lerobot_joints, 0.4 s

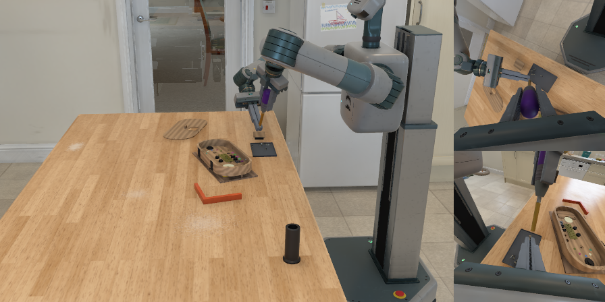R joints 75 63 -86 121 -56 54 -64, 445 -142 852, -20 76 -62, 97 25 0, 2. L joints 117 26 -102 132 -87 47 -35, 428 -57 974, 10 -50 -86, -57 68 -46, 34. Torso joints 588. Base. Camera 645 1947 1562, -3 -93 -36, -100 4 -1
{"right_j1.pos": 74.7, "right_j2.pos": 62.8, "right_j3.pos": -85.7, "right_j4.pos": 120.7, "right_j5.pos": -56.1, "right_j6.pos": 54.0, "right_j7.pos": -63.6, "right_grip.pos": 2, "left_j1.pos": 116.7, "left_j2.pos": 26.1, "left_j3.pos": -101.7, "left_j4.pos": 132.2, "left_j5.pos": -87.1, "left_j6.pos": 47.3, "left_j7.pos": -34.6, "left_grip.pos": 27, "t1.pos": 587.7, "forward.pos": 0.0, "left.pos": 0.0, "turn_left.pos": 0.0}

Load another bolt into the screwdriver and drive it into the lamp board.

{"right_j1.pos": 74.7, "right_j2.pos": 62.7, "right_j3.pos": -85.7, "right_j4.pos": 120.7, "right_j5.pos": -56.0, "right_j6.pos": 54.0, "right_j7.pos": -63.6, "right_grip.pos": 2, "left_j1.pos": 116.5, "left_j2.pos": 25.5, "left_j3.pos": -101.8, "left_j4.pos": 132.1, "left_j5.pos": -87.9, "left_j6.pos": 47.2, "left_j7.pos": -33.8, "left_grip.pos": 19, "t1.pos": 587.8, "forward.pos": -0.1, "left.pos": 0.0, "turn_left.pos": 0.0}
